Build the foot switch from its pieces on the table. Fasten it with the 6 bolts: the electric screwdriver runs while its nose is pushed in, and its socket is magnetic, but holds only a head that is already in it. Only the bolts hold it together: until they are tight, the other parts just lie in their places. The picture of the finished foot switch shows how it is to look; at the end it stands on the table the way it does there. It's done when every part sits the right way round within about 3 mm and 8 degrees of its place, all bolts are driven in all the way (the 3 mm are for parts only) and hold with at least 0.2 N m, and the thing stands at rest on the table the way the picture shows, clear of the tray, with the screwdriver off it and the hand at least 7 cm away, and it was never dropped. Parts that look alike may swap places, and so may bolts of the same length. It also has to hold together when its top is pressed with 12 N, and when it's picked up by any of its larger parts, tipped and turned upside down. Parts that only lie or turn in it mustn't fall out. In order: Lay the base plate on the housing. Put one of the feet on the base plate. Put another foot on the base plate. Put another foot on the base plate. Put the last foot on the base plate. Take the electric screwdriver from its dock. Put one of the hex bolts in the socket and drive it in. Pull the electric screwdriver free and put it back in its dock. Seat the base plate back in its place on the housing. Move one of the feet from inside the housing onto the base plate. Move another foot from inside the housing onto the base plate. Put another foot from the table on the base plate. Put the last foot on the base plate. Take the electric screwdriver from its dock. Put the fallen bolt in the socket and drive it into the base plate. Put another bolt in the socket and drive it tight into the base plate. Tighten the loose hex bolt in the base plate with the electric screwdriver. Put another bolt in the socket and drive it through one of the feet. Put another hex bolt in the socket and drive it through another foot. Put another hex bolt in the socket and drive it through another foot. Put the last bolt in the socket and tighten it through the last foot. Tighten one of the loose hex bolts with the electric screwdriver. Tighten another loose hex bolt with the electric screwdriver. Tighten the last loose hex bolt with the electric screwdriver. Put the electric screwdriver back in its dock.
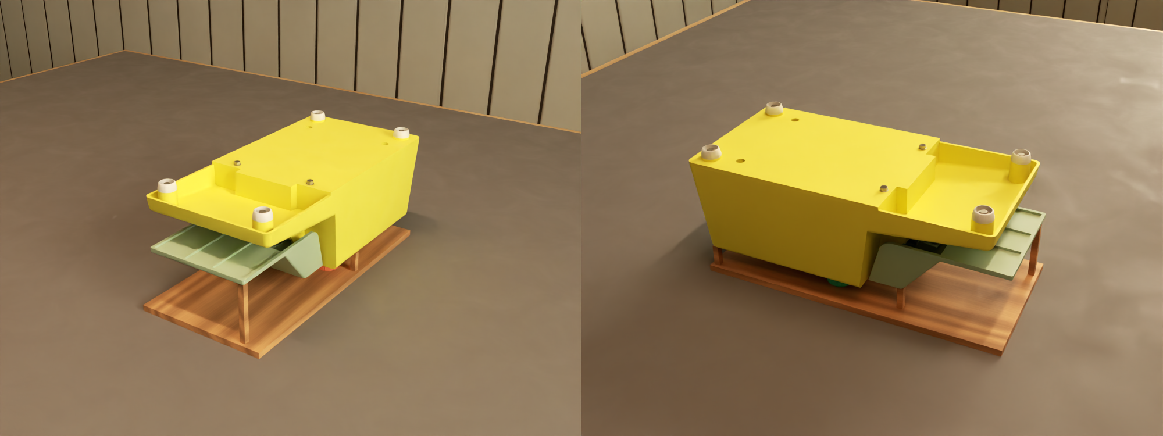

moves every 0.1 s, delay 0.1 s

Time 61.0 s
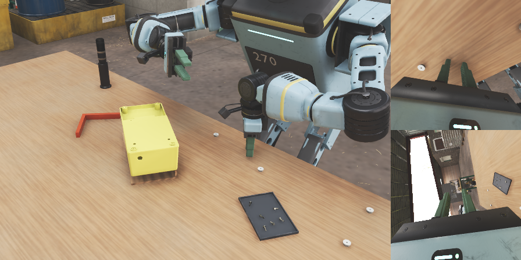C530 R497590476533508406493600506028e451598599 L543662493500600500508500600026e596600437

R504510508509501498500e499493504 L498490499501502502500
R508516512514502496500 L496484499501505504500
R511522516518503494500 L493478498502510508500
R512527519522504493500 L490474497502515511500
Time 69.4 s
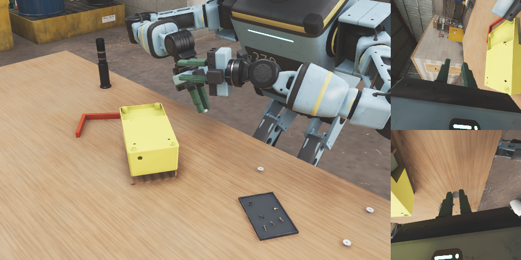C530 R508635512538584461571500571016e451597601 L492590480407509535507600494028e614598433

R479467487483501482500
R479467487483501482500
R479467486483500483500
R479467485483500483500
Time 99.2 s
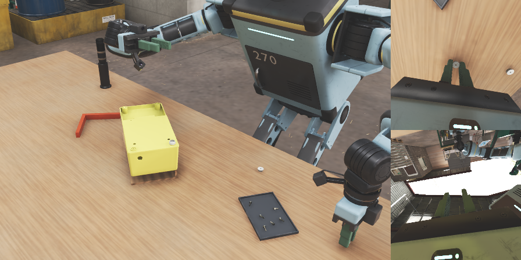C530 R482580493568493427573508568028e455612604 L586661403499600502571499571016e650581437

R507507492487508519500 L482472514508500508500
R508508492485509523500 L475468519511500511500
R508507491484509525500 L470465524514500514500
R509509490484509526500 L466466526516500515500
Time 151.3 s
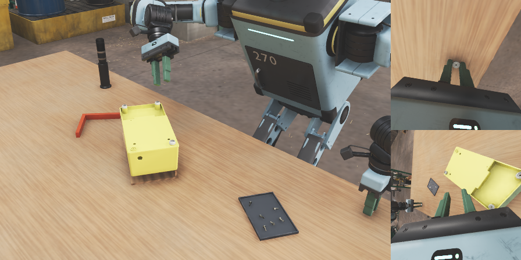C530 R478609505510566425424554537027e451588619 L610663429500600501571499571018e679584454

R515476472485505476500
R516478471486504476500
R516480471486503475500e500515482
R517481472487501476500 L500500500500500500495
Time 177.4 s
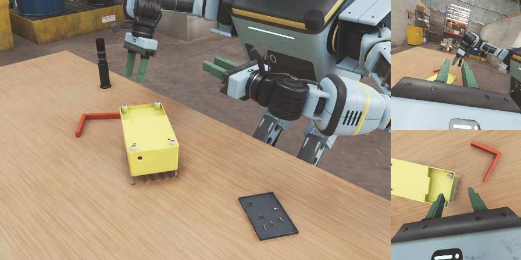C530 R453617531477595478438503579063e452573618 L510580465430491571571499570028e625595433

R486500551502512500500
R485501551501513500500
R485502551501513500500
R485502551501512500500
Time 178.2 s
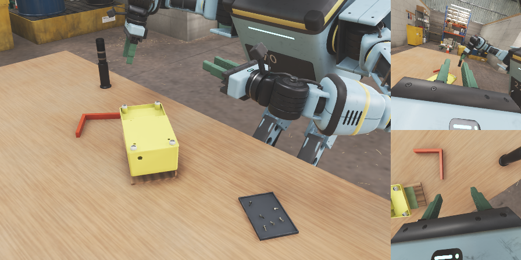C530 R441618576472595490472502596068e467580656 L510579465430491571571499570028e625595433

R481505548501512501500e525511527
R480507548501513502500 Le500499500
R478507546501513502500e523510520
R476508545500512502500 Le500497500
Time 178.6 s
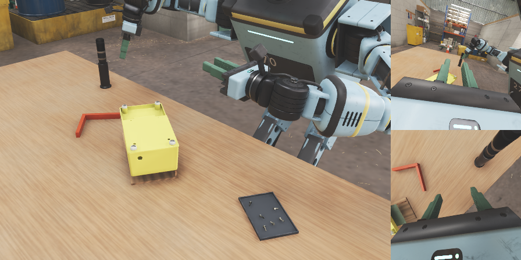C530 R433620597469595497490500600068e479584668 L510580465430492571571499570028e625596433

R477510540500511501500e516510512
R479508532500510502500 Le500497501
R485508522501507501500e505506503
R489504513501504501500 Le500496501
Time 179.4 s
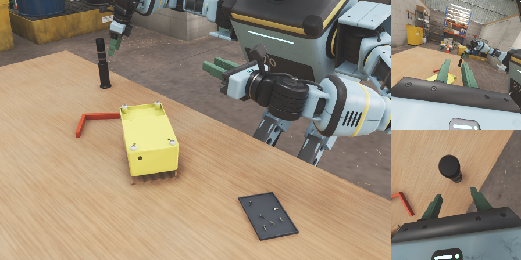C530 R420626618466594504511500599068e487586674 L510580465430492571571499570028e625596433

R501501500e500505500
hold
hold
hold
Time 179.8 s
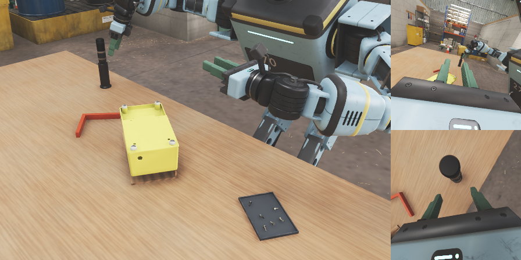C530 R420626618466594504511499599068e487587674 L510580465430492571571499570028e625596432

hold
hold
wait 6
R498501501
R494501501
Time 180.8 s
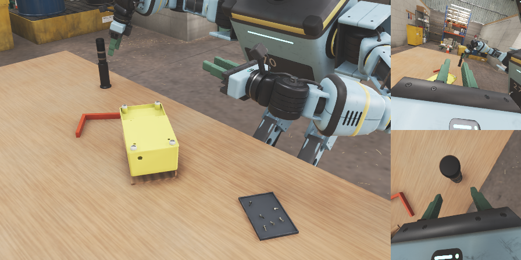C530 R420625618466594504511500599068e487587674 L510579465430491571571499570028e625596432

R488503503
R482505504
R480506505
R481505504
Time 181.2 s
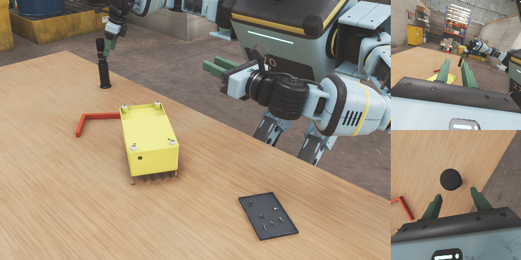C530 R414627619466594504511500599068e485587673 L510579465430491571571499570028e625596432

R483505503
R485505502
R488504501
R492502501
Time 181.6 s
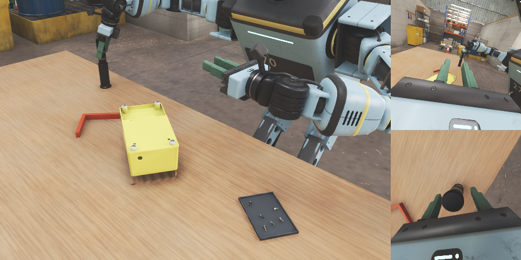C530 R407629621466594504511499599068e482586671 L510579465430491571571499570028e625596432

R496501501
hold
hold
R500500500500500500460
R500500500500500500460
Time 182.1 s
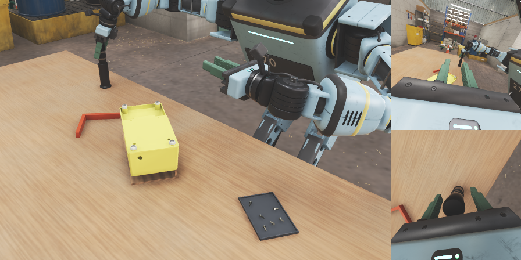C530 R406630621466594504511499599068e481586670 L510579465430491571571499570028e625596432

R500500500500500500460
R500500500500500500460
R500500500500500500467
hold
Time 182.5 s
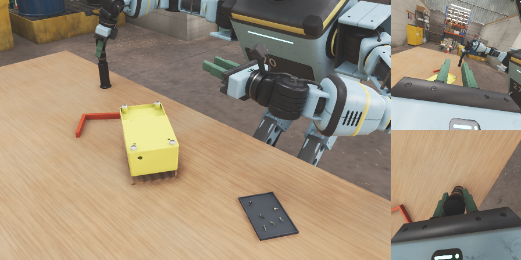C530 R406630621466594504511500599033e481586670 L510579465430491571571499570028e625596432

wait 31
R500497500 L502504498498500499500
R500493500 L504508496496500496500
R500486500 L508514492493500493500
R501480500 L512520488490500490500
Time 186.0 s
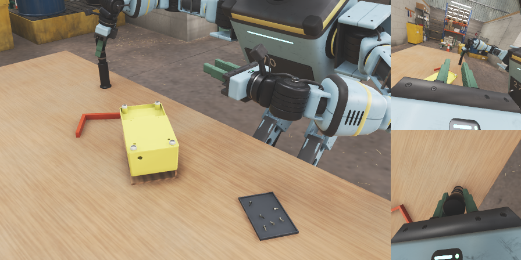C530 R406629621466594504511499599033e481586670 L511581464430495571571499570028e626595432

R500474500 L515528483487500487500
R500471499 L518532479485500485500
R500471499 L520534478484500483500
R500471500 L520534478483500483497
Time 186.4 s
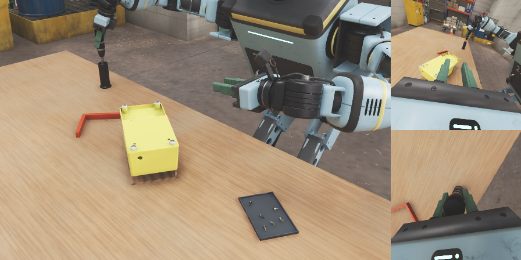C530 R406619621466594504511500599033e480585669 L517592457431521570571499570028e631589432

R501470498 L520534478483500483507e506483501
R503470495499499499500e492499492 L521534478483500483495
R508472487498497498500 L521534477483500483500e503487501
R514475479497495497500e491499491 L521535477483500483495
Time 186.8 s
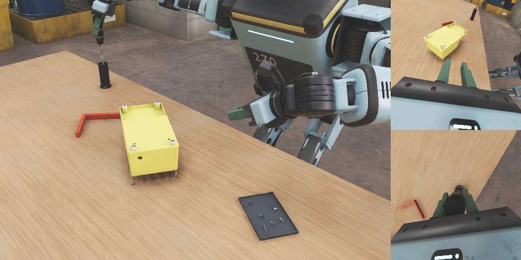C530 R406606620466594503510500599033e477583666 L526607447441553560571500570020e634583432

R520477468495493497500 L521532478483500484500e499488500
R526483460494491495500 L522537478483500482495
R529483454493490495500 L520530477483500483500
R531487453492490495500 L521534478483500483500
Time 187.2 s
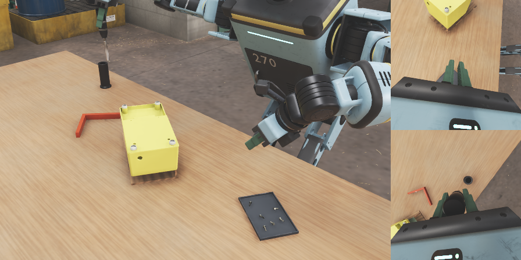C530 R414596607471596494501507600033e472582662 L535622437457579543571500571010e634579433

R531488452492489495500 L520534479483500483500
R532489452492489495500 L520535480483500483500
R532491451492489495500 L518534481484500484500
R532492451491490495500e490491486 L515533483485500485503
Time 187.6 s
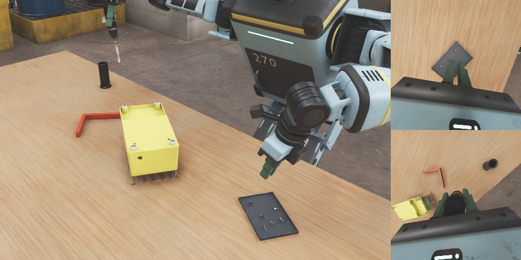C530 R427591587480596479486518597033e468579656 L544637428480596521571499571010e630578432

R532492451491490496500 L511529487488500488500
R532492451490489496500 L509523491491500491496
R532493452490489496500e490493481 L507517495494500494500
R532492451490490497500 L502508498
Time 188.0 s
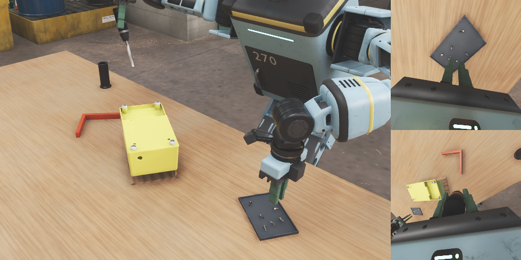C530 R441588565491593465473532591033e463576649 L550650422498600503571499571011e625578432

R532493451490490498500 L501504500
R533494451490490497500e490494476
R533494451490490497500 Le500500500
R533494452490490498500e490495473
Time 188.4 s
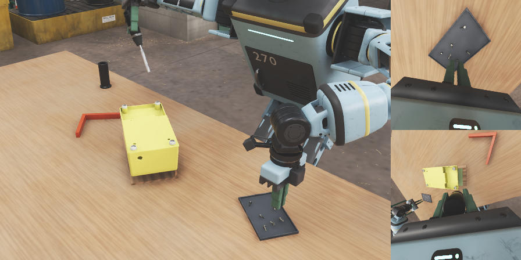C530 R455586544501587451461545580033e458573639 L550652422500600501571500571008e625579432

R533496452489490498500
R532499452489491498500
R532495451488491498500e493497469
R533496452489491498500 L500500500e498497500
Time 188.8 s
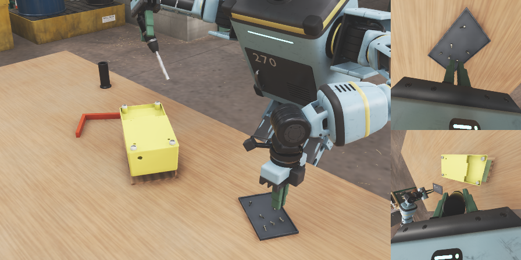C530 R468584523511579440451557566033e454572626 L550652422500600501571499571008e625579432

R533497453489491499500
R533498453488492499500
R532503455488492499500
R530504458489493499500
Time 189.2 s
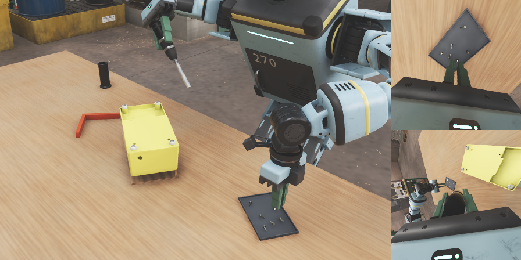C530 R483583503521568430445567549033e451571611 L550652422500600501571499571008e624578432

R524505466492495499500
R519506475494497500500
R512505485496498500500
R507504492
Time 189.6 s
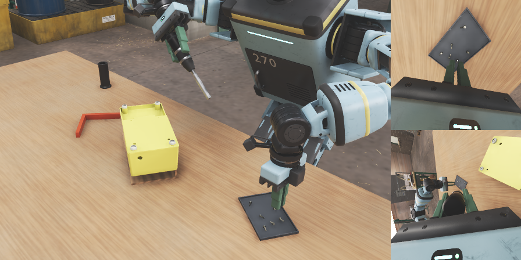C530 R493585488527560424441572536033e451574598 L550652422500600501571499571008e624578432

hold
hold
R500500500
hold
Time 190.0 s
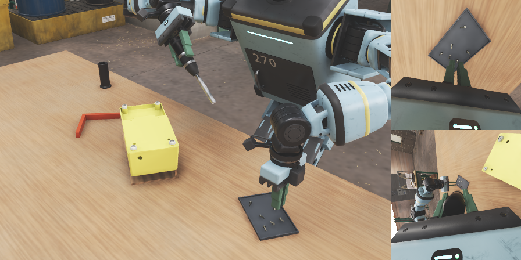C530 R495586486528558424441573535033e451575596 L550652422500600501571499571008e624578432

hold
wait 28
L498500500
L496500500500498500500
L493502501500496499500
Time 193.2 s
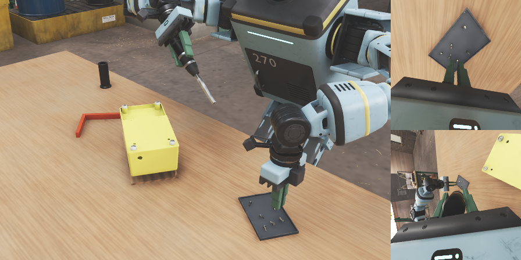C530 R495587486528558424441573535033e451575596 L550652422500600501571499571008e624578432

L492504501499495499500
L491505501499495500500
L491506500500494500500
L493505500500495500500
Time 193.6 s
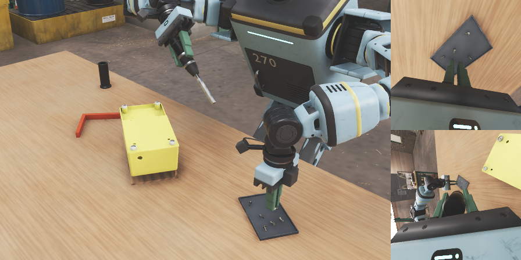C530 R495587486528558424441573535033e451575596 L547653422501600500566500575008e620579432

L495504500
L498503500500499500500
hold
hold
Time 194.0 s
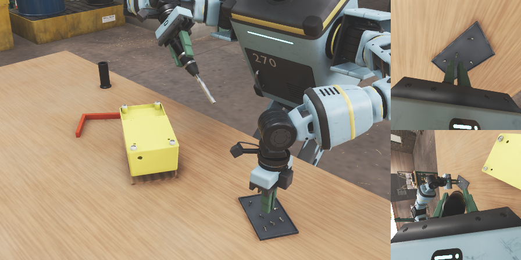C530 R495587486528558424441573535033e451575596 L544655422501600500562499578008e617580432

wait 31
L500503500
L500507500500501500500
L499511500500502501500
L499515500500503501500
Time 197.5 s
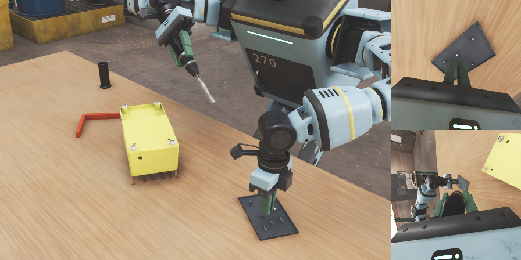C530 R495587486528558424441573535033e451575596 L544657422501600500562499578008e617580432

L499514500500503500500
L499512501
L499507501
L500504500
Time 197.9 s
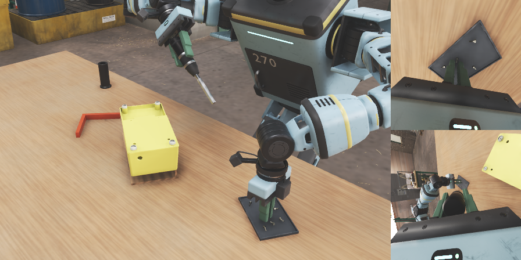C530 R495587486528558424441573535033e451575596 L544663422501600500565499576008e616583432

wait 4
R500499500
hold
hold
L501501499500500500497
hold
hold
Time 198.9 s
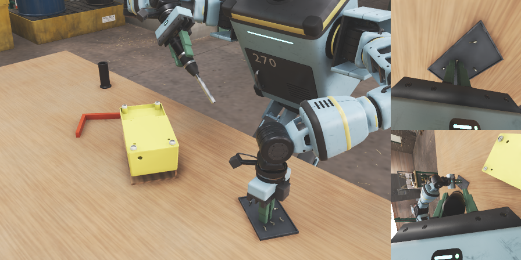C530 R495586486528558424441573535033e451575596 L544663422500600500565500576008e616584432

hold
hold
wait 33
R500500500
R503503497 L501499500
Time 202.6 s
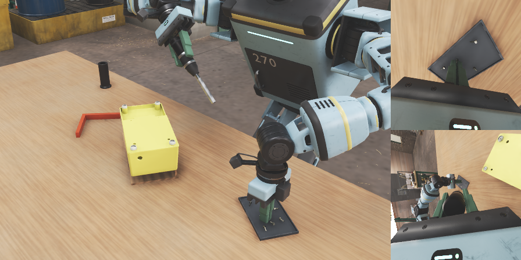C530 R495586486528558424441573535033e451575596 L544663422500600500565500576002e616584432

R506507494 L501495501
R512514488e502501488 L499487503502501503500
R517521484 L498480507505501505500
R522527479 L496473514508501508500
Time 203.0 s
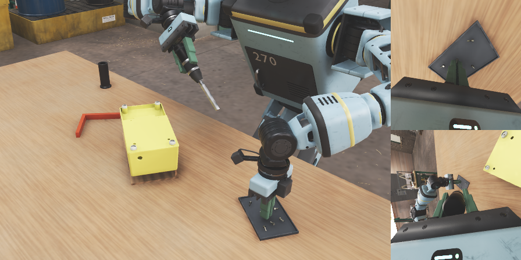C530 R499591482528558423441573534033e451575593 L544659423497600502566500575002e617582432

R523532477 L496470522511502511500
R521526479 L492463528513503514500
R518521484e505507479 L491465534514503515500
R512514490 L487469537514502516500e519504501
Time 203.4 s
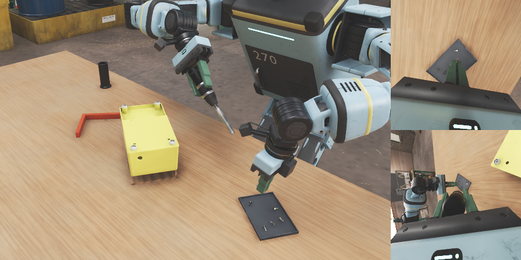C530 R508603472528558424441573535033e453580582 L541646433481596519568499573002e626579432

R506507494 L486474537514502515500
R502500497 L484478532511502512500
L486488526509502508500
L489492517506501506500
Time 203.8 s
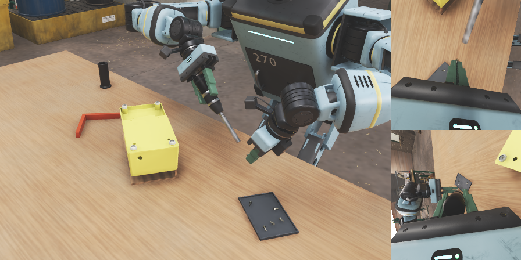C530 R511606470528558424441573534033e455581577 L535636448464586536570500571002e632581432

L494496509
L497499504
hold
hold
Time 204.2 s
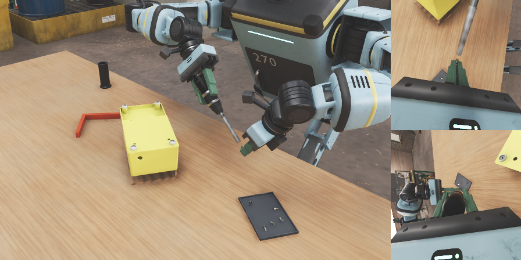C530 R511606470528558424441573534033e455581577 L533634451461583540571500571002e631582432

hold
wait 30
R501501499
R502503498
R503505497
